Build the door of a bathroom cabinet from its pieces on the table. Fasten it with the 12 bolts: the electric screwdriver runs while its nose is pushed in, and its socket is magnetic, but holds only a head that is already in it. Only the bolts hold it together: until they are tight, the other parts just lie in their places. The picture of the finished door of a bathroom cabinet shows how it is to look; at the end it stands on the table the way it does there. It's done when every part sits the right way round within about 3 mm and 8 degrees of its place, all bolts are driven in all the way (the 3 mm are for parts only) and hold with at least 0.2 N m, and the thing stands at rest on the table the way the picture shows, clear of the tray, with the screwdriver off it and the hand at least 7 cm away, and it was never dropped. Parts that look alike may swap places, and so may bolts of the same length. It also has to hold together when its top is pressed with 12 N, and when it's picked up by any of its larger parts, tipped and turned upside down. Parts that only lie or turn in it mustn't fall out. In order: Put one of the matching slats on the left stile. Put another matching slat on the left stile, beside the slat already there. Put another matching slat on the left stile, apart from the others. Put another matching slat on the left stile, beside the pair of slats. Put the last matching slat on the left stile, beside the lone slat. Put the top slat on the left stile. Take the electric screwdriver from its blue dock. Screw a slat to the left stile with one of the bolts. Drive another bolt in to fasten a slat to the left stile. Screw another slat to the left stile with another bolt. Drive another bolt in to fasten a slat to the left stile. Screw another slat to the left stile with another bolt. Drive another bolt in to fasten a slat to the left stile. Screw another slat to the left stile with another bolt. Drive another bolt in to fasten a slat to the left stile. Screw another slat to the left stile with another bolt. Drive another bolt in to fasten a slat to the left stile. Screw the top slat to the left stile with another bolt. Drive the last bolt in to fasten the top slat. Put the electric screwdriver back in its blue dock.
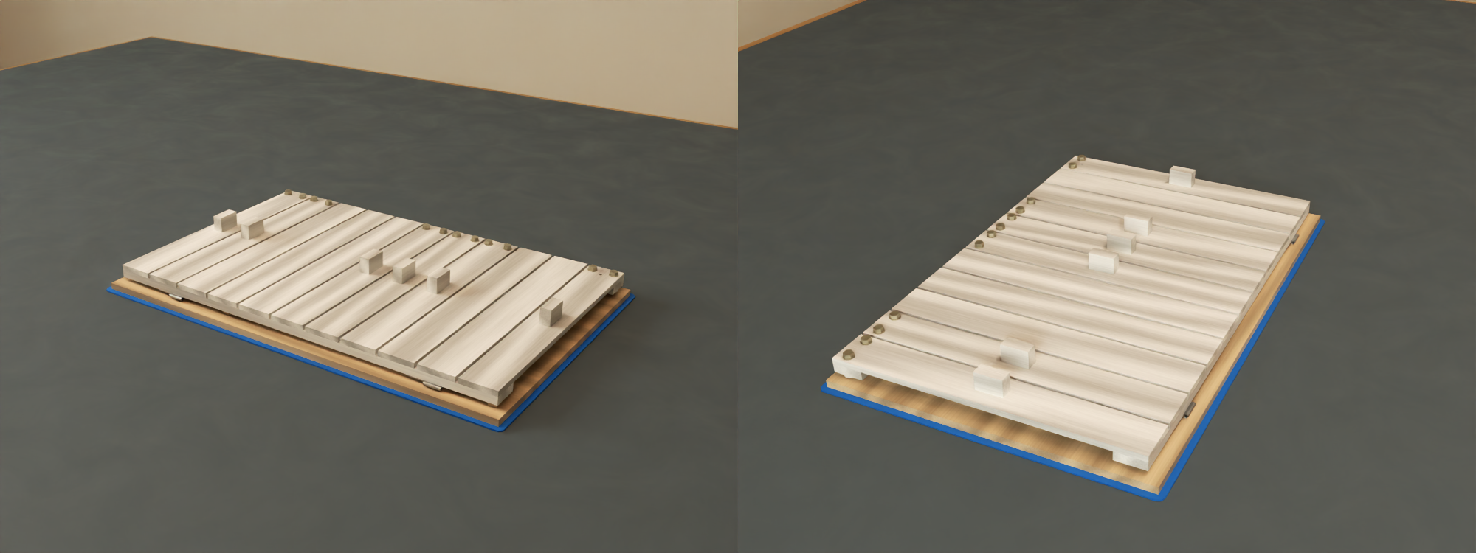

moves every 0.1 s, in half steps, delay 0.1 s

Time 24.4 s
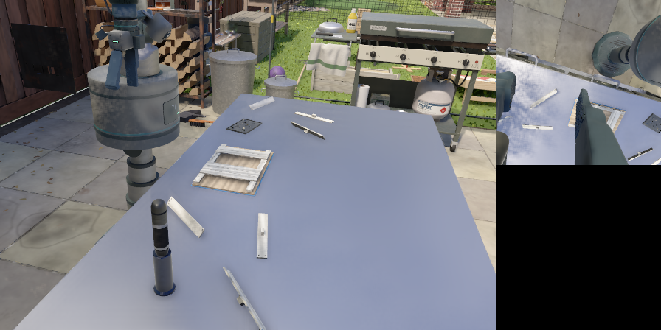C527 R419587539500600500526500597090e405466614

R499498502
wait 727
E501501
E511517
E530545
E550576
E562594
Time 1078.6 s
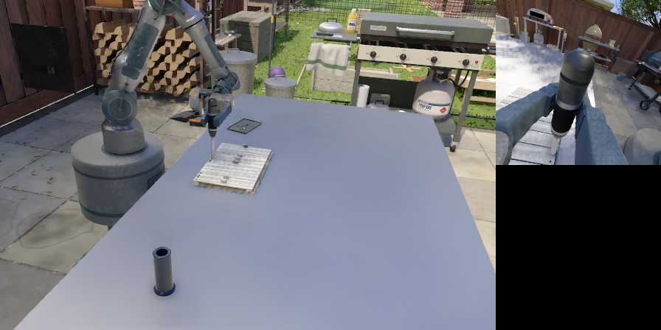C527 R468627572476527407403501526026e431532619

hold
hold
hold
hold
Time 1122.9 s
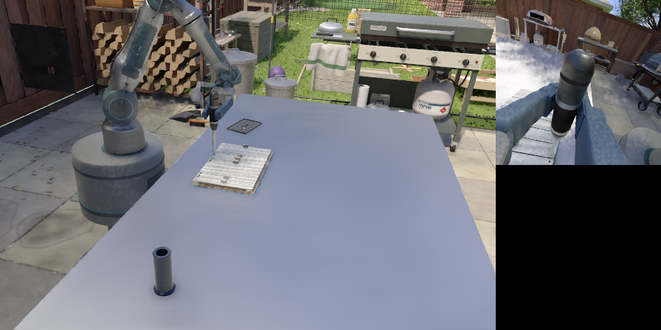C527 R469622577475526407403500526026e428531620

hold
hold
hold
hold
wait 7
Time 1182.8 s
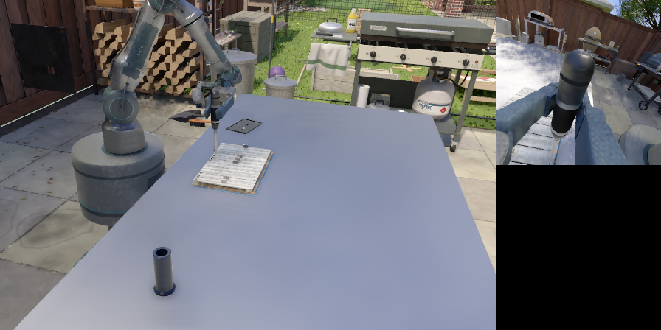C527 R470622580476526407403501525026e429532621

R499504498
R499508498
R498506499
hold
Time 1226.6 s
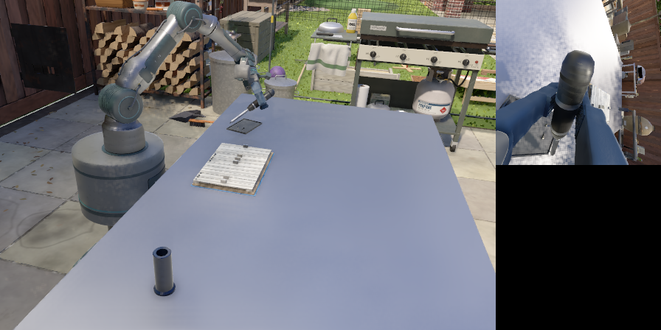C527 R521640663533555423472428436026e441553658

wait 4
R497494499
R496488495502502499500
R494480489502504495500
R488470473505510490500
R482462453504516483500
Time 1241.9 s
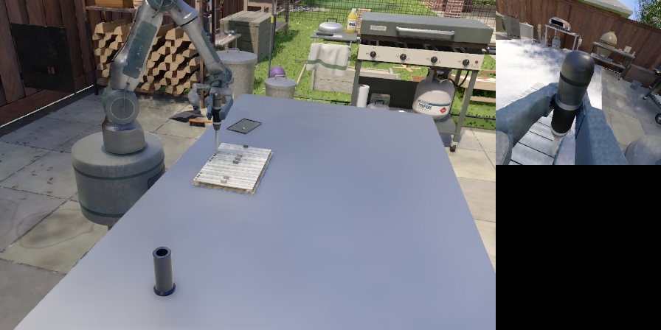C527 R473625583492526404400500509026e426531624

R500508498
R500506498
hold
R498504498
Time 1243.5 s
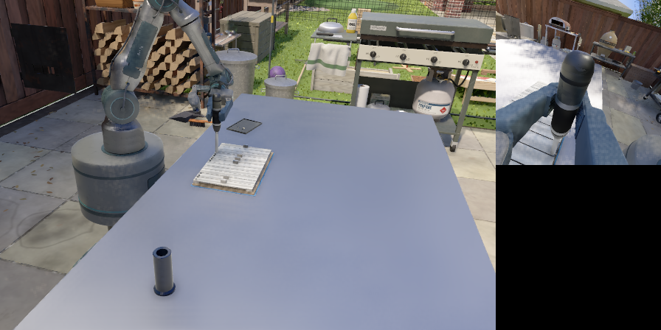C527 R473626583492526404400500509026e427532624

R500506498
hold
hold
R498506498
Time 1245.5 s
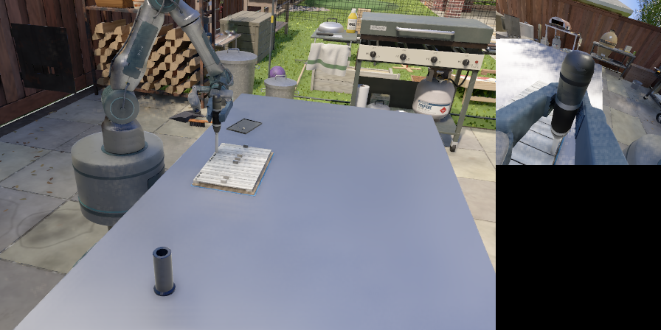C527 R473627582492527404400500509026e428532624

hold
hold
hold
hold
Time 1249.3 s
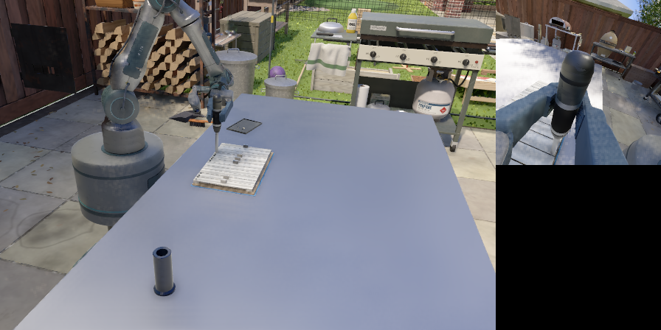C527 R473627583492526404400500508026e428532624

R498494498
R498492498
R498490498
R498486498
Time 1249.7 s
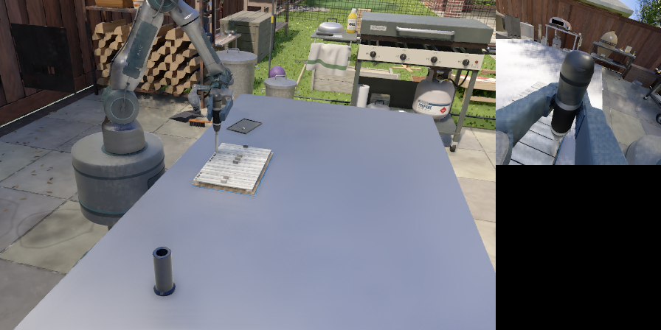C527 R473626582492527404400500508026e427532624

R496478498
R496474498
R500474500500498500500
R504478500502494502500
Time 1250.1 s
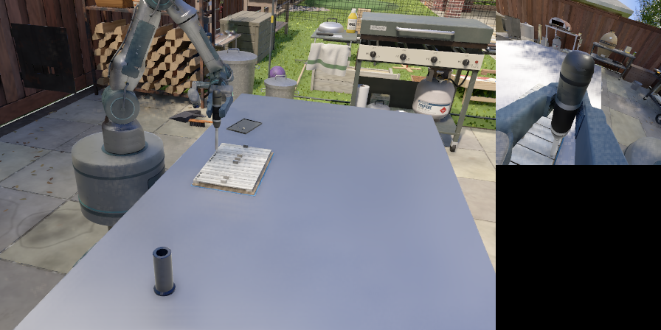C527 R473622582492527404400500508026e424530623

R512482503503488506500
R523484509505482510500
R537486519506476516500
R549486529510470518500
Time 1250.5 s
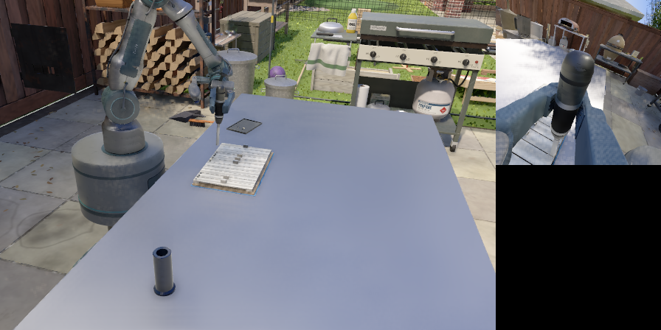C527 R476619584500529404400494499026e420529622

R557488538508468519500
R558490547507468520500
R560496555505468520500
R558500563505466521500
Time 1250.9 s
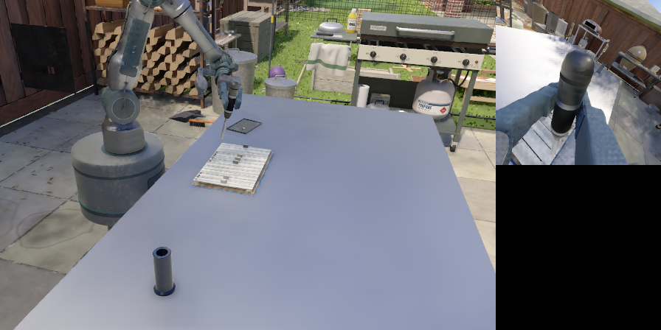C527 R488617592516535408405480476026e418528622

R558502570503466521500
R559502579503468520500
R560504583501468520500
R558508585500466520500
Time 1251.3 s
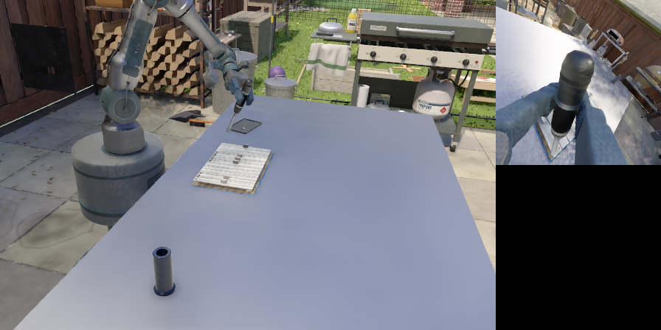C527 R501618608530540414417467456026e420529627

R554512589498466520500
R548514595498468521500
R547516599496468521500
R548516599495468521500
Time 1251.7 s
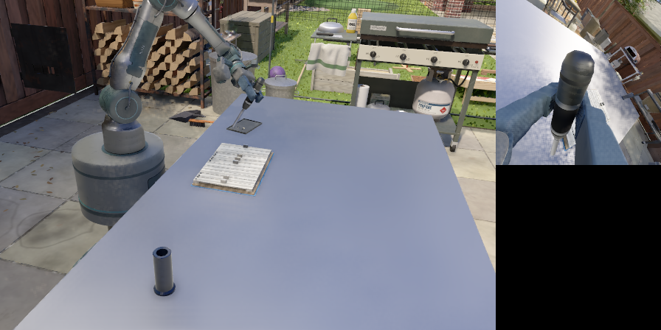C527 R512621627543544421435454439026e424532634

R548518595494468520500
R544520594494468519500
R540520596493466518500
R534520600492466518500
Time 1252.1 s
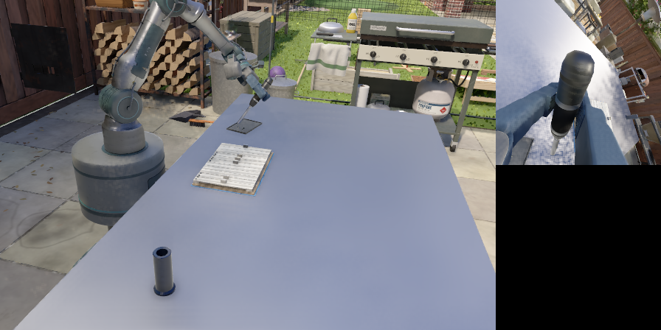C527 R522626647553547429457443430026e429538642

R529524600490468517500
R525528595489468517500
R520532590486468516500
R514536585487468515500
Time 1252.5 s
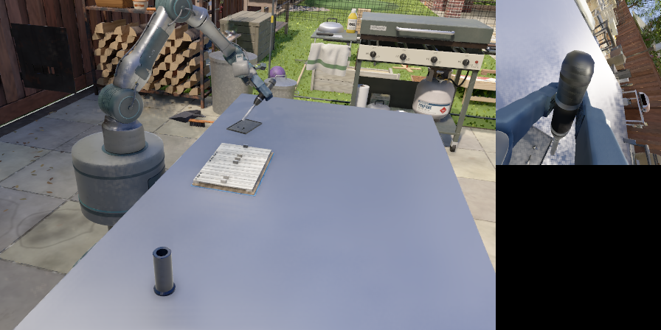C527 R528631667561549438482433428026e433544652

R508538572488470512500
R502538554490476510500
R499532532493482507500
R498526516495490505500
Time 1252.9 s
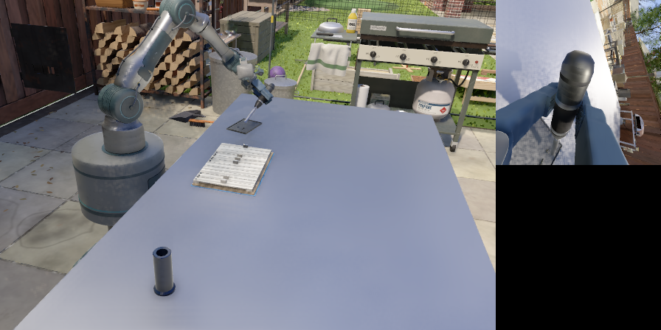C527 R530640681568549446501426433026e435550659

R497514506
hold
hold
hold
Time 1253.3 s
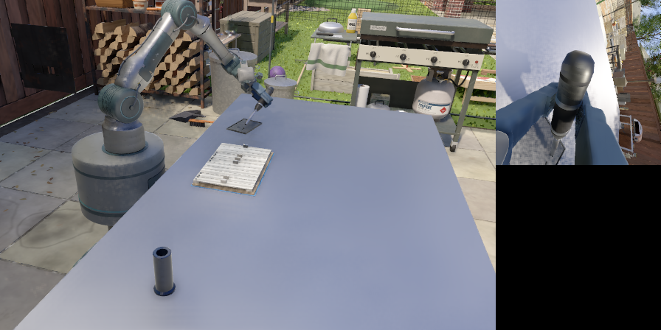C527 R530643683569550447504425434026e436551661

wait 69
R494500499502496500500
R488504500502492502500
R486508497
R489508496500498500500
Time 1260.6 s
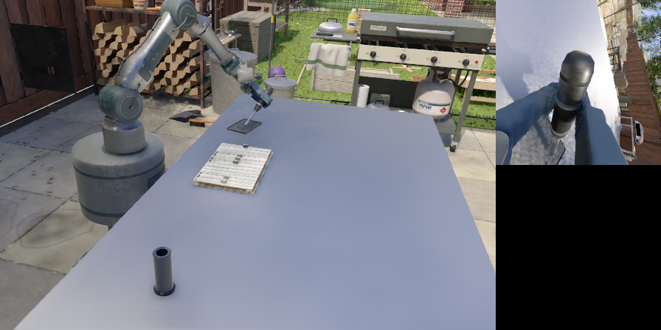C527 R529644682570550449506425434026e435551660

R493508494
hold
R495498495
R494496491
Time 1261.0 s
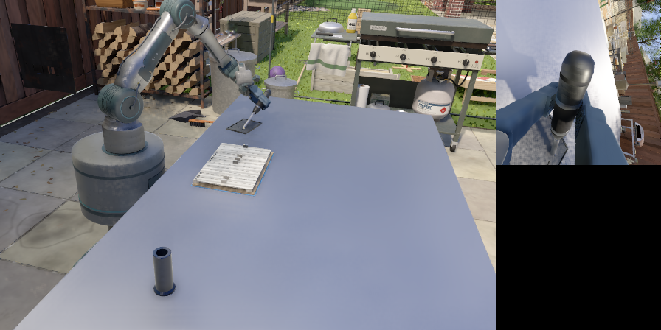C527 R528646682571550450506425434026e435551661

R493496486
R492496482
R488496481
R486496479
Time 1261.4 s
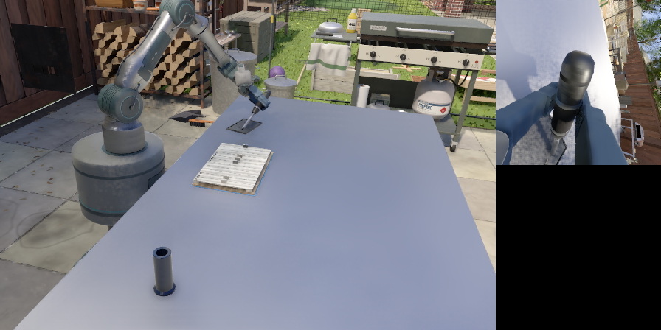C527 R527646680571550450506425434026e434549660

R488496481
R492496482
R496496483500502500500
R498496481500506500500
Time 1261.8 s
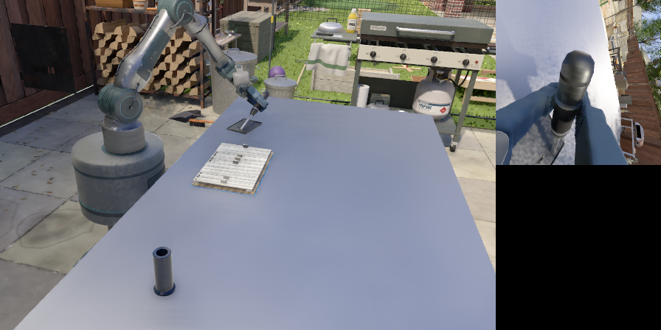C527 R525646676571550450507425434026e433547658

R505494475500516500500
R515494466500526500500
R519496460500534500500
R516498459500536500500
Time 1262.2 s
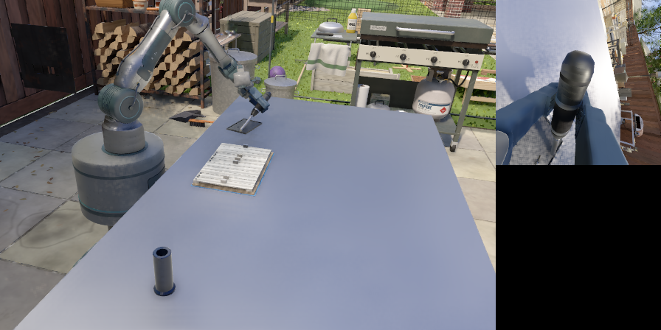C527 R527646671565550443499425433026e436549657

R516496459498536500500
R515496456498538500500
R512498455500538500500
R507496456500538500500
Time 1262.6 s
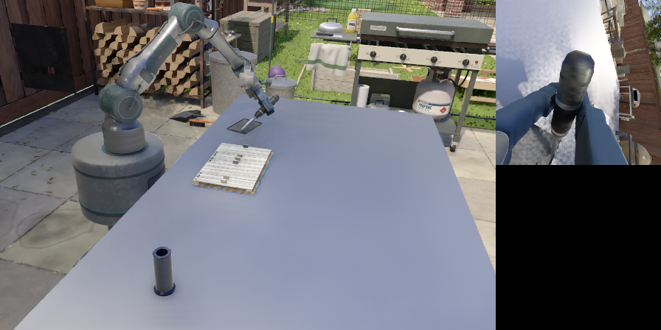C527 R531646662547550428482425436026e444556659

R504494456500538500500
R499496456499538498500
R493496471499526498500
R486496493500512500500
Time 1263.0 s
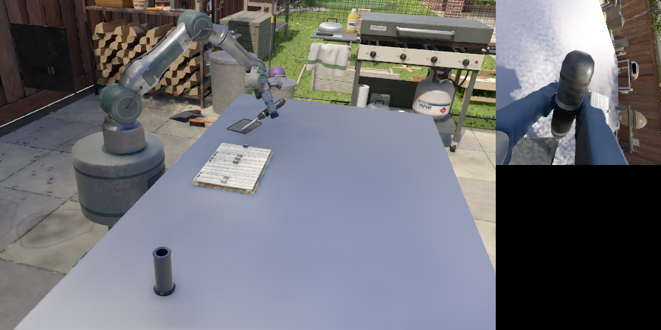C527 R532646653526550418466425443026e452562658

R480494508
R479496511
R480496509
R480496509
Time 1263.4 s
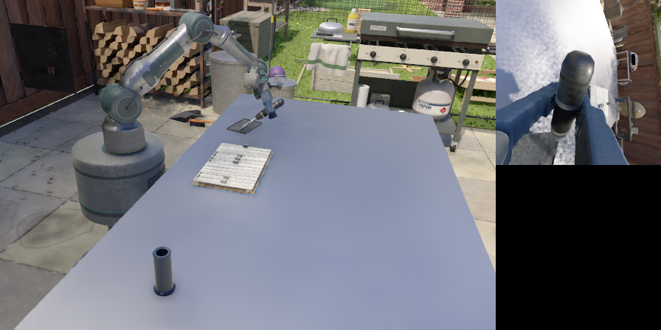C527 R529646654522550416463425445026e452562658

R478496509
R476496510
R479496511
R481494510
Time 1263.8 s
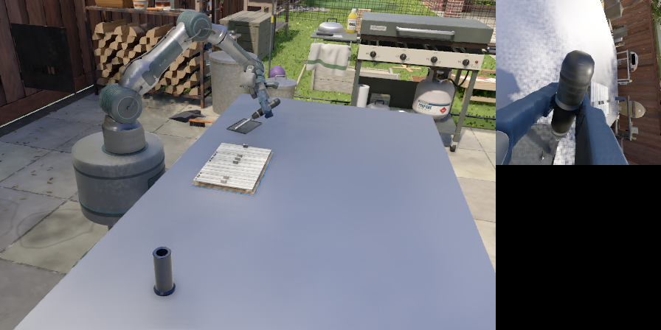C527 R525646656522550416463425445026e450561659

R482494509
R482496509
R484496508
R487496505
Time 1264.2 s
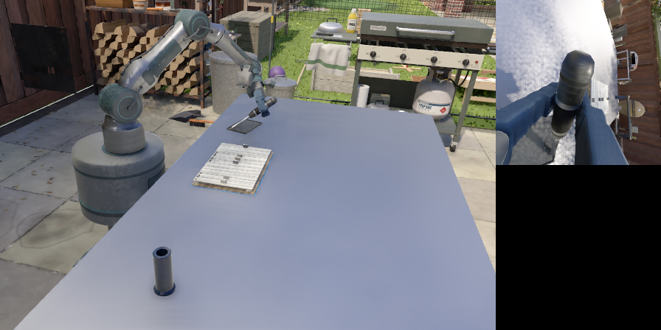C527 R521646658522550416463425445026e448560660

R489496501
hold
R497496499
R504496498
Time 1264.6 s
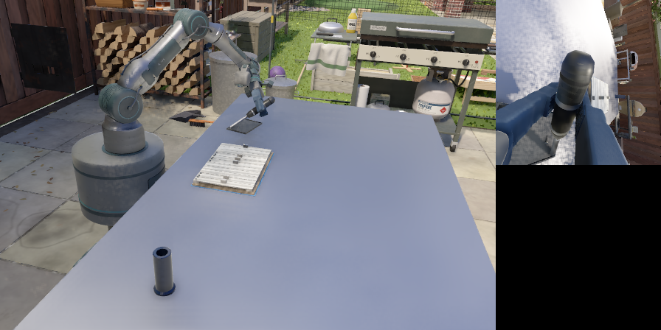C527 R520646659522550416463425445026e447560661

R506492499
R507490501
R503490501
hold
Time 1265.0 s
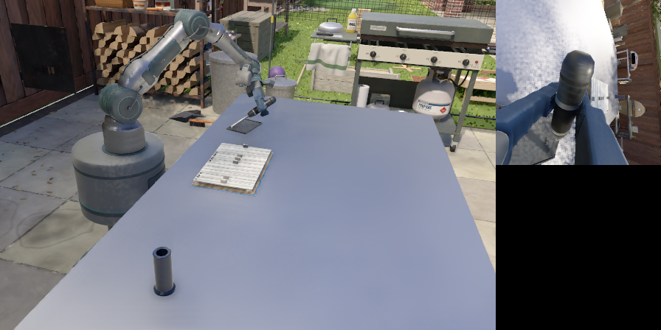C527 R521645659521550416463425445026e448560661

hold
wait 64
R498496501499500498500
R496494509494496497500
R493494517488494495500
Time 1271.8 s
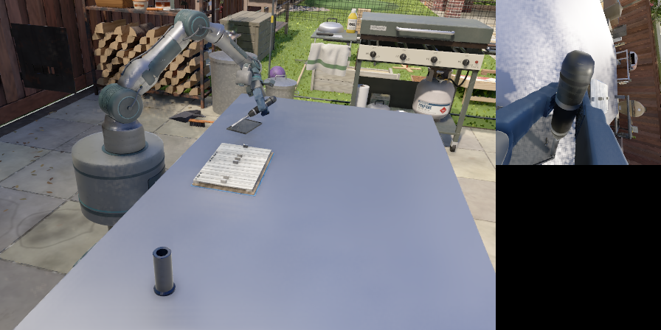C527 R521645659522549416462425446026e448561661

R490494523483492493500
R489496523481492494500
R490496511487496495500
R492498501495498498500
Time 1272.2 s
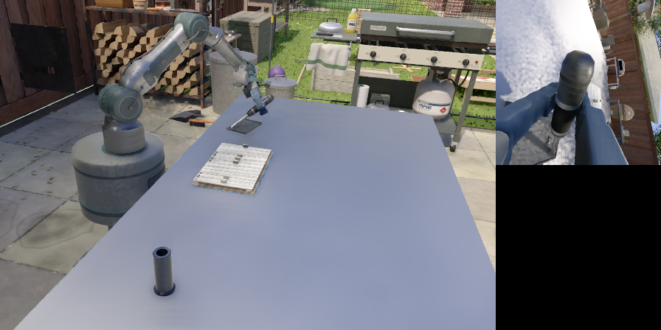C527 R520645664528538412462420453026e447564666

R493498494
R491500495503498501500
R495502498512492503500
R498506501523486508500
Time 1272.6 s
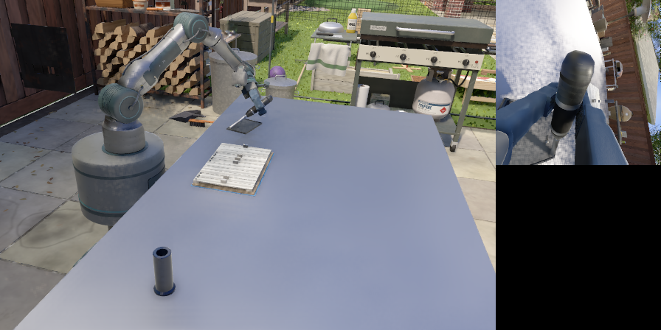C527 R519645663529538412463420453026e446564666

R500508500528482510500
R503508501528482513500
R503508503529482511500
R501508504529480512500
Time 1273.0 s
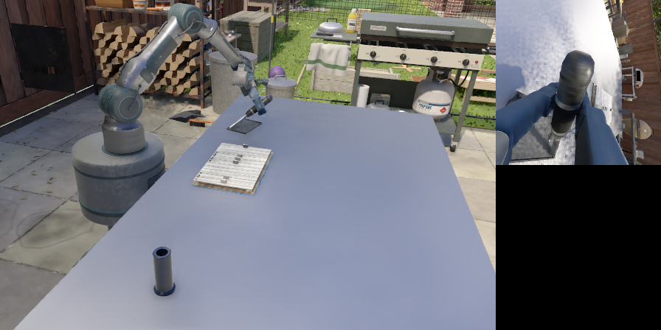C527 R520647664536555425476428435026e442555660

R500506506530480510500
R501506506530482511500
R501508506529482512500
R503508504528480511500
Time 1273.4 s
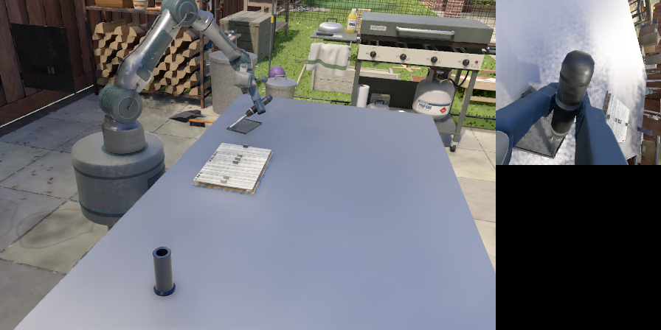C527 R521649665540572443491441420026e437547652

R501506504528482510500
R500504504525482510500
R498504506523484509500
R498502504520486505500
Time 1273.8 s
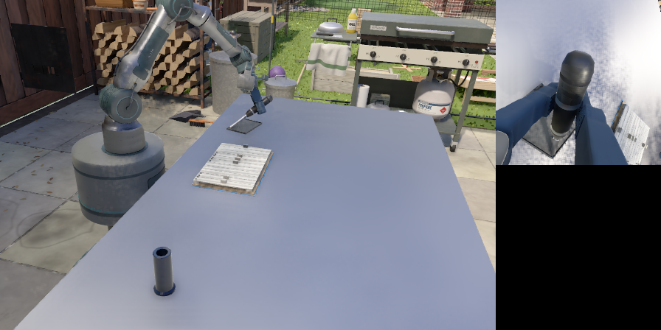C527 R522650666540584463506457410026e435541644

R496498502512490504500
R496496500506496500500
R496492500
R494490498
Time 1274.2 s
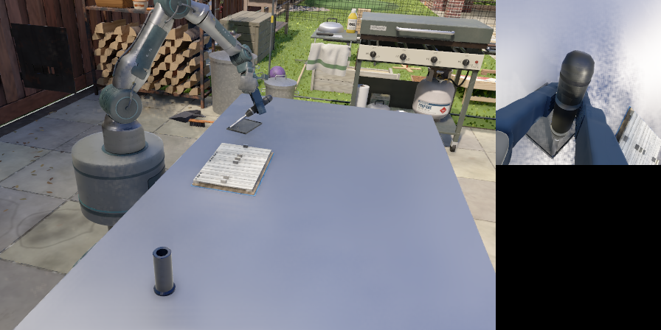C527 R521651667539587472512464407026e433539640

R494488498
R492488498
hold
R496492498
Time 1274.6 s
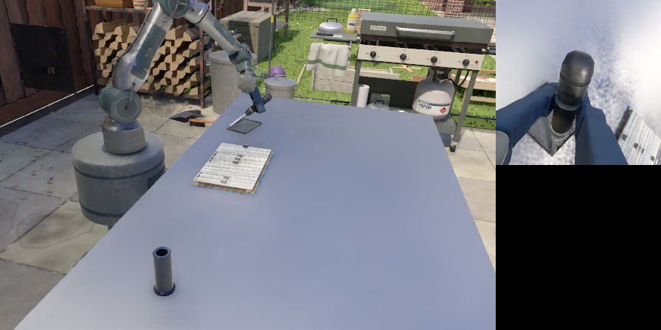C527 R521650667540587472512464407026e432538640

R500490500
R504486502
R508482504
R508480504
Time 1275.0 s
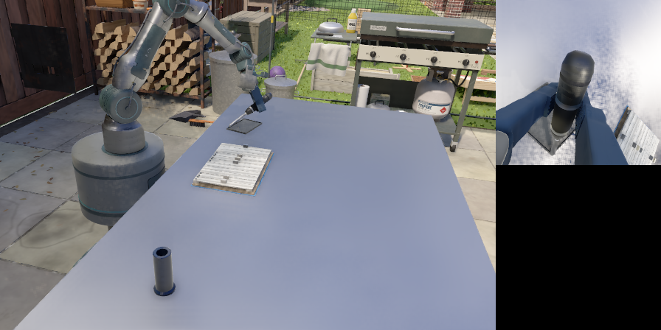C527 R521648667539587471512464408026e432538640

R508474502
R506472500500500500500
R502480500
hold
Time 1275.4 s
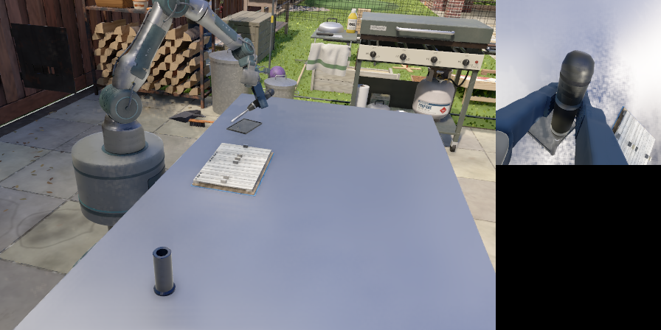C527 R523644668539587471512464408026e432538639

R498496500
hold
hold
hold
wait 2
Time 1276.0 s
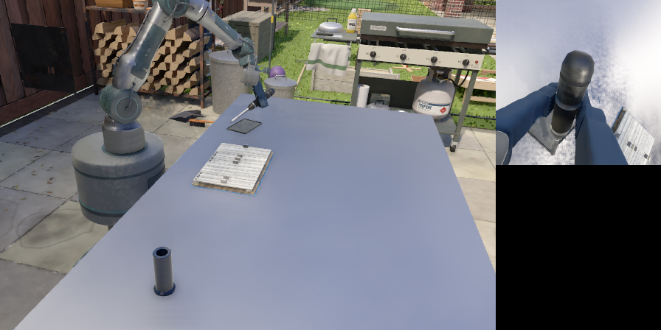C527 R524644668539587471512464408026e432538639

hold
hold
hold
hold
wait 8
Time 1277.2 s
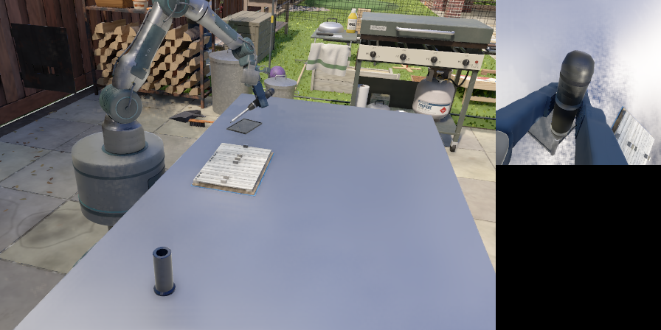C527 R524644668539587471512464408026e432538639

hold
hold
hold
hold
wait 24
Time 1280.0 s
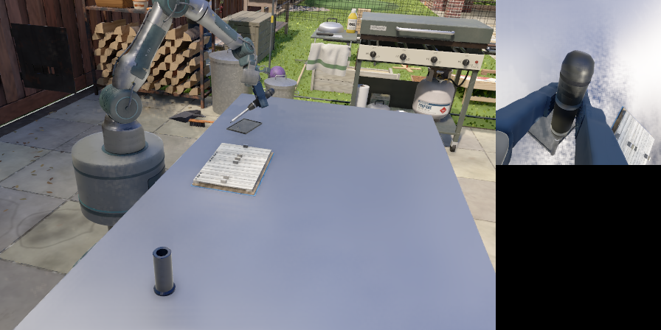C527 R524644668539587471512464408026e432538639

hold
hold
hold
hold
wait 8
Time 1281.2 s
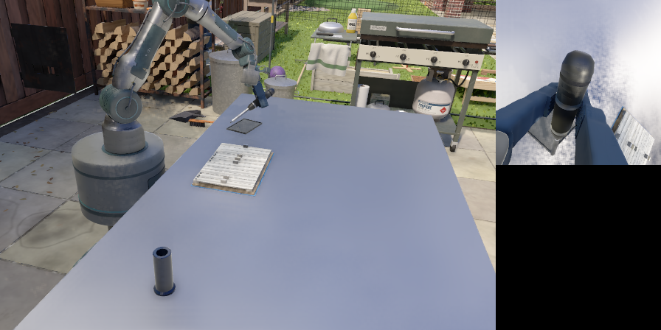C527 R524644668539587471512464408026e432538639

hold
hold
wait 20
R496492496500502500500
R497486490500506500500
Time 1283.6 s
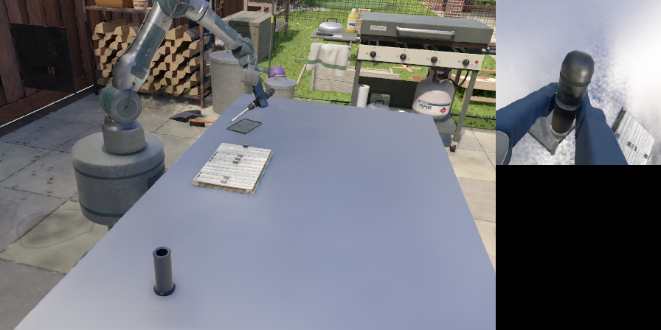C527 R524644668539587471512464408026e432538639

R497482480502514498500
R497482468502524496500
R494482456502532492500
R494480448502536492500
